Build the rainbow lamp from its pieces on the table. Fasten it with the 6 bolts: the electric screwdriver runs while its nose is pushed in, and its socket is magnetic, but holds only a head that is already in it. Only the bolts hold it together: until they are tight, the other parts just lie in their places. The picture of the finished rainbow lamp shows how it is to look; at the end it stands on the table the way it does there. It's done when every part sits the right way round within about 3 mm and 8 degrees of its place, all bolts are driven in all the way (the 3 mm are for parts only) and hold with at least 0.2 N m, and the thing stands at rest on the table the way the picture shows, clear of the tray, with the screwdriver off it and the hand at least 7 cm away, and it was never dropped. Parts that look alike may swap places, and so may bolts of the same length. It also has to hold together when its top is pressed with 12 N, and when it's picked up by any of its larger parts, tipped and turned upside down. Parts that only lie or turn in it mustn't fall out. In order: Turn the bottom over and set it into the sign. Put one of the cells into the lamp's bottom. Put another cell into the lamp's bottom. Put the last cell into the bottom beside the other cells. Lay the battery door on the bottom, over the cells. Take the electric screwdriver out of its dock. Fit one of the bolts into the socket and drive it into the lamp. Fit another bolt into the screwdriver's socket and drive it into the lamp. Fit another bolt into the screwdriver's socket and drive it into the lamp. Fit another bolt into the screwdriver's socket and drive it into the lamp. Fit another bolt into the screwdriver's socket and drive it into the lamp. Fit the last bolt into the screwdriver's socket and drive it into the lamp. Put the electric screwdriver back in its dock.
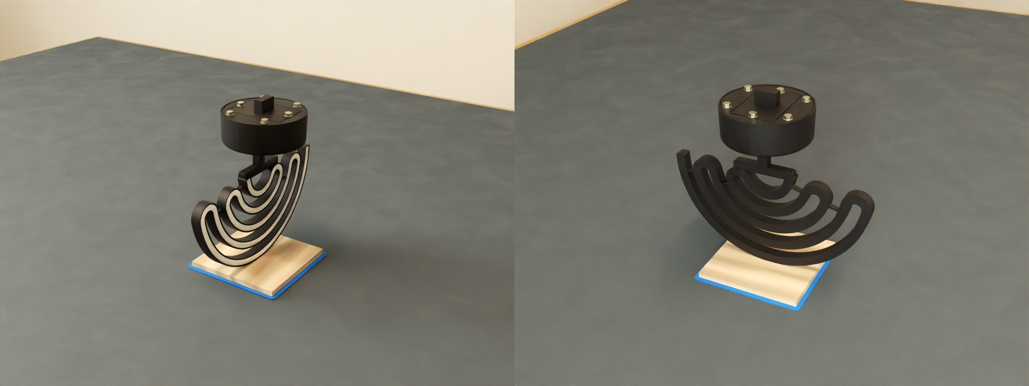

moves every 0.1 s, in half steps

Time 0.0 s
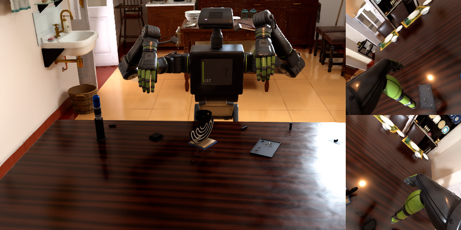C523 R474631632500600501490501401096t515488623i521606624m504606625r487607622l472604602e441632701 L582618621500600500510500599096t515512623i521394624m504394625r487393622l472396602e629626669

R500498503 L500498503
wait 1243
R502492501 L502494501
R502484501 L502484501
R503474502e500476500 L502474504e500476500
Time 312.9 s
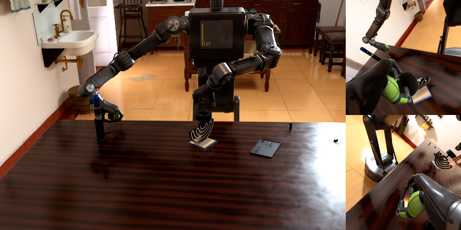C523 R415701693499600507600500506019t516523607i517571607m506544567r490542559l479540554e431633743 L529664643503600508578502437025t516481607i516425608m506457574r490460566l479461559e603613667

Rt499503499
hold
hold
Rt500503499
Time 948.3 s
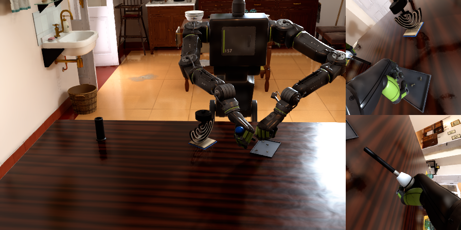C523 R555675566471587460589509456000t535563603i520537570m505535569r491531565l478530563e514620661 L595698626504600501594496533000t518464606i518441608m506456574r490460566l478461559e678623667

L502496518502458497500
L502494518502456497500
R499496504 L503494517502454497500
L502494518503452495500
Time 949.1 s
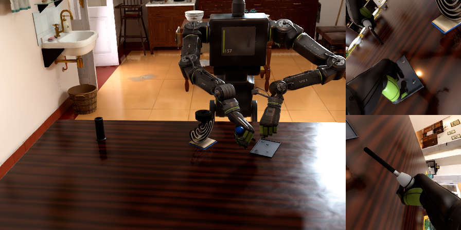C523 R555675566472587460590509456000t535563603i520537570m505535569r491531565l478530563e514620661 L596696633506599508549490587000t518464606i518441608m506456574r490460566l478461559e678631671

L499498519502456497500
L501504516502462497500
L499506512502472497500
L499508509502482497500
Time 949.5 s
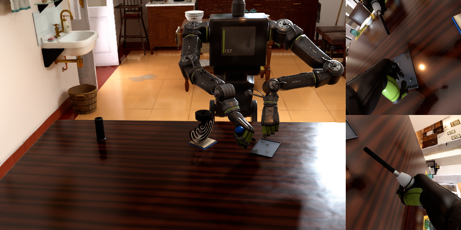C523 R555675566471587460589509456000t535563603i520537570m505535569r491531565l478530563e514620661 L596697636505599512522487597000t518464606i518441608m506456574r490460566l478461559e674636671

L499508504501490498500
L500508503
hold
Rm501509487
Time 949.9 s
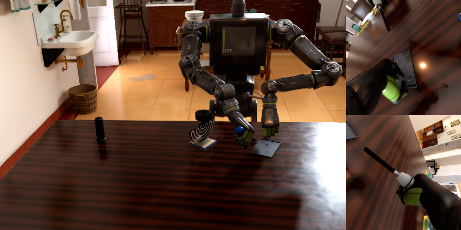C523 R555675566472587460589509456000t535563603i520537570m505535569r491531565l478530563e514620661 L597699636505599513517486597000t518464606i518441608m506456574r490460566l478461559e673637671

L498498503
hold
hold
hold
hold
Rm500509487
hold
hold
hold
hold
hold
Rm499509487
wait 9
Rm500509486
hold
hold
hold
hold
hold
hold
hold
Rm501509487
hold
hold
hold
hold
hold
Rm500509487
hold
hold
hold
hold
hold
Rm499509487
hold
hold
hold
hold
hold
hold
hold
Rm500509487
hold
hold
Rl501510486
hold
hold
hold
hold
hold
Rl500509485
hold
Rm501509487
hold
hold
hold
hold
hold
Rm500509486
hold
hold
hold
hold
Rm499509487
hold
hold
hold
Rl500509485
hold
hold
hold
hold
Rm500509486
hold
hold
hold
hold
hold
hold
hold
Rm501509487
hold
hold
hold
hold
hold
Rm500509487
hold
hold
hold
hold
Rm499509487
hold
hold
hold
hold
hold
hold
hold
hold
Rm500509486
hold
hold
hold
hold
Rr499511490
hold
Rm501509487
hold
hold
hold
hold
hold
Rm500509487r499511491
hold
hold
hold
hold
Rm499509487
Rr498511491
hold
hold
hold
hold
hold
hold
hold
Rm500509487
Rr499511491
hold
hold
hold
hold
hold
hold
Rm501509486
hold
hold
hold
hold
hold
Rm500509487
hold
hold
hold
Ri502507486
hold
hold
Rm499509487
Ri501507486
hold
hold
hold
hold
hold
hold
hold
Rm500509486
hold
hold
hold
hold
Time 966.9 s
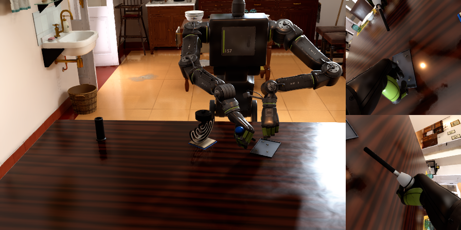C523 R555675566472587460589509456000t535563603i520537570m505535569r491531565l478530563e514620661 L596699637506599513518486597000t518464606i518441608m506456574r490460566l478461559e673637671

Rr499511490 L496506502496496499500
L491516503493494500500
L489522505492494501500
Ri501507486 L489522505492494501500
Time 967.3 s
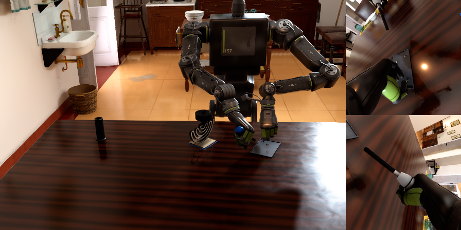C523 R555675566472587460589509456000t535563603i520537569m505535569r491531565l478530563e514620661 L595702637505599509514490598000t518464606i518441608m506456574r490460566l478461559e671640672

L493518503493496500500e490510500
L496514502t500498500i500502500
Rm501509487r499511491 L497510500t500499499i500502499m500500499
L499508502t500498499i500503499m500500497r500500497l501500498
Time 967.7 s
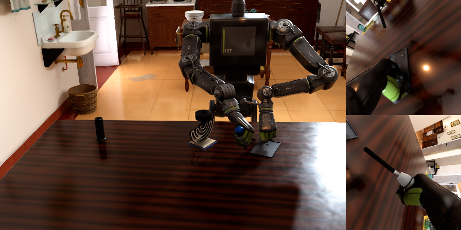C523 R555675566472587460589509456000t535563603i520537569m505535569r491531565l478530563e514620661 L594706637505600506513493599000t518463606i518442608m506456574r490460566l478461559e670642672

hold
L499500504i500502500m500500497r500500497l501500497
Li500501500m500500497r500500497l500500497
Lt500499499m500500497
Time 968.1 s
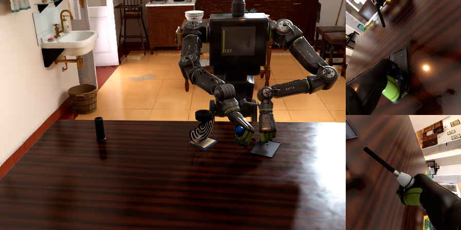C523 R555675566472587460589509456000t535563603i520537570m506535569r491531565l478530563e514620661 L594706637504600506513493599000t518462605i519445606m506456570r490460562l479461556e670642672

Rm500509487 Lt500498499i500501500m500500497r500499498l500499498
Lm500500497r500499498
Rr498511491 Lt500499500l500499499
Lr500499499l500499499
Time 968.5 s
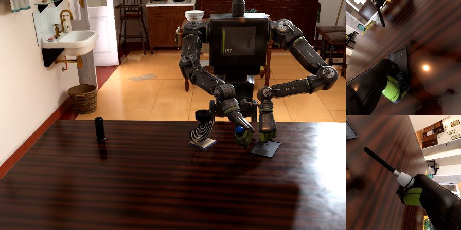C523 R555675566472587460589509456000t535563603i520537570m506535569r491531565l478530563e514620661 L594706637505600506513493599000t518461605i519446606m506456567r490459560l479460554e670642672

Lt500499500i500501500r500499499
Rm499509487
hold
hold
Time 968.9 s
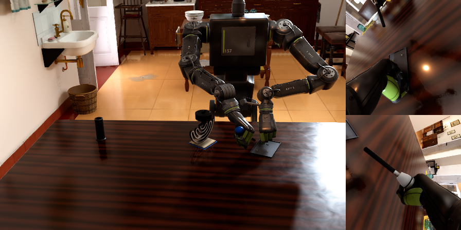C523 R555675566472587460589509456000t535563603i520537570m505535569r491531565l478530563e514620661 L594706637505600506513493599000t518460605i519446606m506456566r490458559l478459554e670642672

hold
hold
hold
hold
Rr499511491
Rm500509487
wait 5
L499498502
L500496500
L498494496497498500500t500499500
Rm501509486 L496494488493500503500i500501500
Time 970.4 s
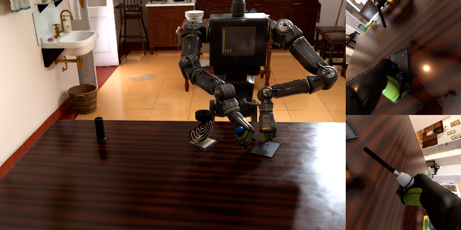C523 R555675566472587460589509456000t535563603i520537570m505535569r491531565l478530563e514620661 L594706636504600505512495599000t518460605i519446606m506456566r490458559l478459554e670642672

L494496484492502501500
L495498482490502500500
L494498481493506500500t500498500i500502500
L491498482497514500500
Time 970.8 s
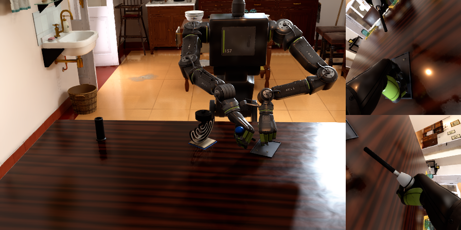C523 R555675566472587460590509456000t535563603i520537570m506535569r491531565l478530563e514620661 L593706631504600499516500599000t518460606i519446607m506456566r490458559l478459554e669642672

L489496480499520502500t500498499
Rm500509487 L491498482500522500500t500497499
L489496480498524499500i500503499
L489496480499524502500e500480486
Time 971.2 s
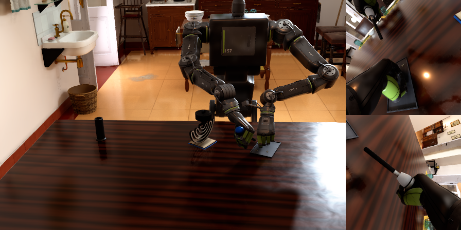C523 R555675566472587460590509456000t535563603i520537570m506535569r491531565l478530563e514620661 L590706626503600498533500594000t517459606i519446608m506456566r490458559l478459554e669640670

L491498484499524502500i501503498
L495498489499528502500
L496496495499532502500
L498498499500534503500
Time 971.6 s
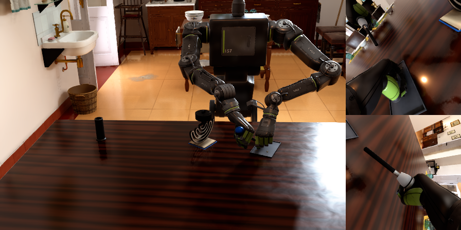C523 R555675566472587460589509456000t535563603i520537570m506535569r491531565l478530563e514620661 L589706624502600497554501584000t517459606i519446608m506456566r490458559l478459554e671635668

Rm499509487 L499498502499536504500
L499498502499536504500
L500496500498534503500
L499498502498534503500
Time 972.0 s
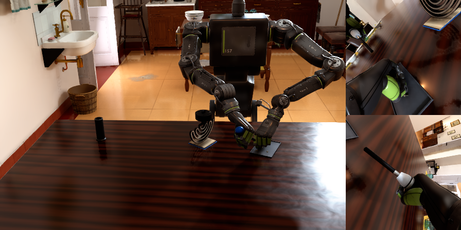C523 R555675566471587460589509456000t535563603i520537570m505535569r491531565l478530563e514620661 L589706623498600497575504567000t517459606i519446608m506456566r490458559l478459554e674630667

L499498502500536503500i500503498e494456477
L497498500500536503500
L497496500499534504500
L499498502500530503500t501498499
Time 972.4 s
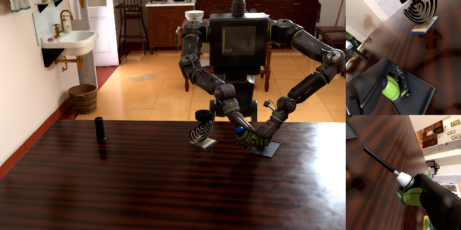C523 R555675566471587460589509456000t535563603i520537570m505535569r491531565l478530563e514620662 L589706623495600498589506545000t517459606i519446608m506456566r490458559l478459554e672620662

L500496500499526502500
Rm500509486 L500496500499524502500e481474482
L499496502499524502500e497510500
L498498503499526502500
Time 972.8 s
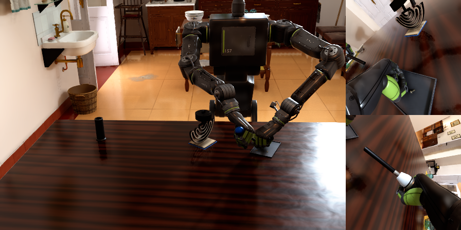C523 R555675566472587460589509456000t535563603i520537570m505535569r491531565l478530563e514620662 L589706622493600498596507527000t518459606i519447608m506456566r490458559l478459554e669614658

L498498503499530502500
L499498504499534504500
L499496502499536504500
Rr499511490 L500498500498536503500
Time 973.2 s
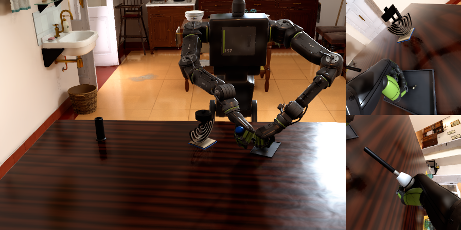C523 R555675566471587460589509456000t535563603i520537570m505535569r491531565l478530563e514620662 L589706622490599499599510502000t518459606i519447608m506456566r490458559l478459554e670624662

L497498500498536503500
Rm501509487 L497498500499536502500
L500498500499536502500
L499496502499536504500e464508485
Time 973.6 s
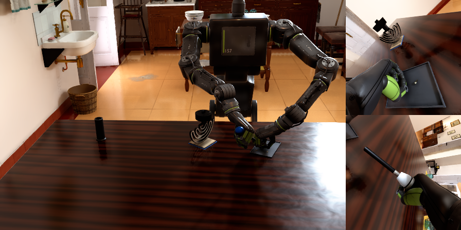C523 R555675566472587460589509456000t535563603i520537569m506535569r491531565l478530563e514620662 L589706622487599502596513475000t518459606i519447608m506456566r490458559l478459554e665629661

L497496500499536504500
Rr499511491 L498496499499534502500t500499499
L499498502499530502500t500499500i500501500
Rm500509487 L499498502499524502500t500501500i500499500
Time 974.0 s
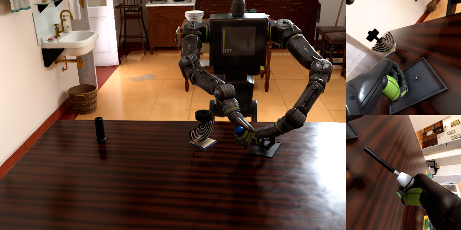C523 R555675566472587460590509456000t535563603i520537570m506535569r491531565l478530563e514620662 L589706622486599504586515452000t518459606i519447608m506456566r490458559l478459554e657630658

L499498502500514500500t500503500i500496500
Lt500504500
L500494503i499496500m500500502r500500502l500500502
L499490502t500503500m500502504l500501504
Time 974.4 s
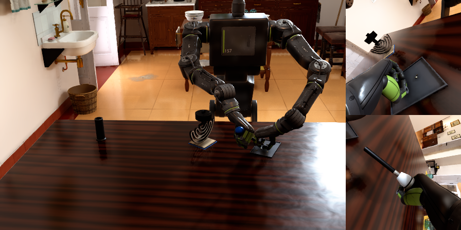C523 R555675566472587460590509456000t535563603i520537570m506535569r491531565l478530563e514620662 L589705621486599505584515449000t518463606i519442608m506456567r490458560l478459555e655630657

Rm499509487r498511491 L497480498m500500506
L495470494r500500502l501502503
L491470492m500499504r500500502l501501502
L491476492
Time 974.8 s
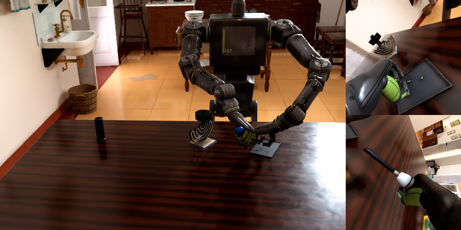C523 R555675566472587460589509456000t535563603i520537570m505535569r491531565l478530563e514620662 L587700620486599505584515449001t518465606i518441608m506457573r490459563l479461558e655628657

L493484495m500500502r500500502l500500501
Lr500500502l500500501
hold
Lr500501501
Lr500501501
Rm500509486r499511491
hold
Lr500500501
hold
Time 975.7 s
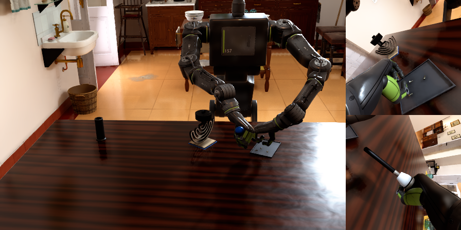C523 R555675566472587460590509456000t535563603i520537570m505535569r491531565l478530563e514620662 L587699619486599505585515449001t518465606i518441608m506457574r490460566l479461560e655627656

hold
hold
hold
Rm501509487
hold
hold
hold
hold
hold
Rm500509487
Ri500507486
hold
hold
Ri501507486
hold
Rm499509487
hold
hold
hold
hold
hold
hold
Rm500509486
hold
hold
hold
Ri502507486
hold
hold
Rm501509487
Ri501507486
hold
hold
Rr499511490
hold
Rm500509487
hold
hold
hold
hold
Rm499509487
hold
hold
hold
Rr498511491
hold
hold
Rr499511491
hold
Rm500509486
hold
hold
hold
hold
hold
hold
hold
Rm501509487
hold
hold
hold
hold
hold
hold
Rm500509487
hold
hold
hold
hold
Rm499509486
hold
hold
hold
hold
hold
hold
hold
hold
Ri500507486m500509487
hold
hold
Ri501507486
hold
hold
hold
hold
Rm501509487
hold
hold
hold
hold
hold
hold
Ri502507486m500509486
hold
hold
hold
Ri501507486
hold
Rm499509487
hold
hold
hold
hold
hold
hold
hold
Rm500509486
hold
hold
hold
hold
hold
hold
hold
hold
Rm501509487
hold
hold
hold
hold
hold
Rm500509487
hold
hold
hold
hold
hold
Rm499509487
hold
hold
hold
hold
hold
Ri500507486
hold
hold
Ri501507486m500509486
hold
hold
hold
hold
hold
Rm501509487
hold
hold
hold
hold
Ri502507486
hold
Rm500509486l501510485
hold
hold
Ri501507486
hold
Rl500509485
Rm499509487
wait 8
Rm500509486
hold
hold
hold
hold
hold
hold
Rl500509485
hold
hold
hold
Rm501509487
hold
Ri500507486
hold
hold
hold
Ri501507486m500509487
hold
hold
hold
hold
hold
Rm499509486
hold
hold
hold
hold
Ri502507486
hold
Rm500509487
hold
hold
hold
hold
hold
Ri501507486
hold
hold
hold
Rm501509486
hold
hold
hold
hold
hold
Rm500509487
hold
hold
Rl500509486
hold
hold
Rm499509486
hold
hold
hold
hold
hold
hold
hold
Rm500509487
hold
hold
hold
hold
Ri500507486
hold
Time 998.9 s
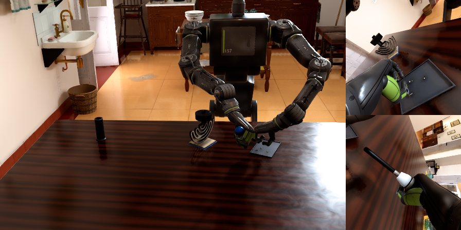C523 R555675566472587460590509456000t535563603i520537570m506535569r491531565l478530562e514620662 L587699619486599505585515449001t518465606i518441608m506457574r490460566l479461560e655627656

hold
Rl500509485
Rm501509486
Ri501507486
hold
hold
hold
hold
hold
Rm500509487
Ri502507486
hold
hold
hold
Rl501510485
hold
Rm499509487
hold
hold
Ri501507486
hold
hold
Rl500509485
hold
hold
Rm500509486
hold
hold
hold
hold
hold
hold
Rl500509486
hold
hold
Rm501509487
hold
Ri500507485
hold
hold
hold
Rm500509487
Ri501507486
hold
hold
hold
hold
hold
Rm499509486
hold
hold
Ri502507486
hold
hold
hold
hold
Rm500509487
Ri501507486
Rr498511490
hold
hold
hold
hold
hold
Rm501509487r499511491
hold
Rl500509485
hold
hold
hold
hold
Rm500509486
hold
hold
hold
hold
Rm499509487
hold
hold
hold
hold
hold
hold
hold
Rm500509486
hold
hold
hold
hold
hold
hold
Rl501510485
hold
Rm501510487
hold
hold
hold
hold
Ri500507486
Rm500509486
Rl500509486
Ri501507486
hold
hold
Rm499509486
hold
hold
hold
hold
Rl500509486
hold
Rm500509486
hold
hold
hold
hold
Rr499511491
Ri502507486
hold
Rm501509486
hold
Ri501507486
hold
hold
hold
Rm500509486
hold
hold
hold
hold
Rm499509486
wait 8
Rm500509486
hold
hold
hold
hold
Rl500509485
hold
hold
hold
Rm501509487
hold
hold
hold
Rr498511491
hold
Rm500509486
hold
hold
Ri500507486
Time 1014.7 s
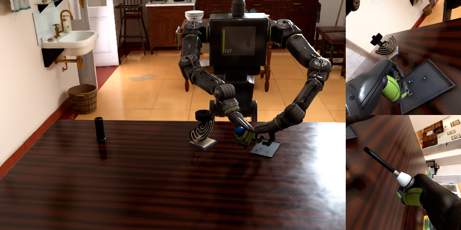C523 R555675566472587460590509456000t535563603i520537569m506535569r491531565l478530562e514620662 L587699619486599505585515449001t518465606i518441608m506457574r490460566l479461560e655627656

R489486505r499511491 L502494504498494499500
R475470507 L505490506500482497500e528488505
R468460507m499509486 L508488510501470496500t500499500i500502499r500500499
R467462509 L511488512499464494500t500496498i501504498m500500498r500500498l500500498
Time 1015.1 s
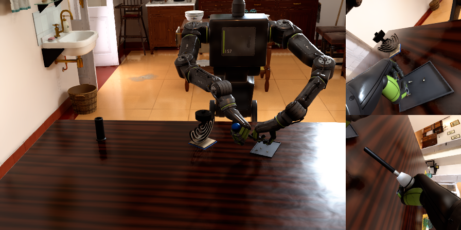C523 R551670566471587459589509456000t535563603i519537570m506535569r491531565l478530562e509619662 L588698620487599503591513460001t518465606i518441608m506457574r490460566l479461560e661625657

R473468508i501507486 L515488513497460493500t500494497i501506497m500500497r500500497l501500497
R481476506 L517490517499454492500t500500501i500499501m500500501r500500501l500500501
R489484505 L517490517500454493500l500500502e545466516
R494490505 L516490516499456494500m500500502r500500502l500500502
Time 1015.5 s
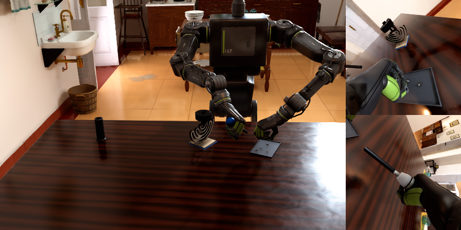C523 R547666567472587459590509456000t535563603i520537570m505535569r491531565l478530562e504617662 L592696622493600499599507492000t518462606i519443607m506457574r490460566l479461559e672619662

L516492516499458494500m500499501
Rm500509487 L514496515501462496500
L512496514501466496500
Ri502507486 L511498512499468494500e500460493
